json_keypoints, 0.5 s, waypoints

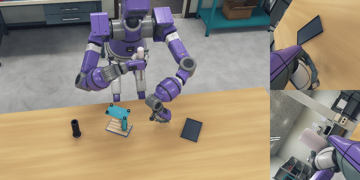R 391 20 462, -80 58 13, 59 81 4, 0, tips 35 63 103, 20 37 69, 5 36 68, -9 33 63. L 512 107 22, -27 -19 -94, -13 -97 23, 0, tips 18 -40 105, 19 -53 107, 7 -44 66, -10 -42 59. Base. Camera 1502 -246 1362, -68 13 -72, 17 99 3
{"right": {"points": [487.8, -49.5, 445.9, 385.5, 12.1, 461.5, 397.3, 28.3, 462.3], "thumb": [35.0, 63.3, 103.1], "index": [20.2, 37.0, 68.8], "middle": [5.0, 36.2, 68.2], "ring": [-9.1, 32.7, 62.9]}, "left": {"points": [545.2, 129.2, 134.8, 511.0, 97.0, 23.9, 513.5, 116.3, 19.3], "thumb": [18.1, -40.3, 105.3], "index": [19.4, -53.0, 106.8], "middle": [6.9, -44.1, 65.8], "ring": [-10.1, -41.7, 58.6]}, "base": [0.0, 0.0, 0.000]}

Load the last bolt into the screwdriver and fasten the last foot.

{"right": {"points": [522.7, 41.5, 395.2, 420.7, 103.7, 410.1, 432.5, 119.7, 410.9], "thumb": [34.1, 65.5, 101.9], "index": [21.2, 46.1, 56.8], "middle": [4.7, 45.2, 57.2], "ring": [-10.2, 41.5, 55.6]}, "left": {"points": [576.3, 158.5, 124.5, 509.4, 98.6, 44.2, 513.6, 113.8, 31.9], "thumb": [18.4, -44.6, 103.5], "index": [20.0, -47.4, 103.6], "middle": [6.9, -44.6, 63.7], "ring": [-10.1, -42.9, 55.9]}, "base": [0.1, -0.2, 0.000]}
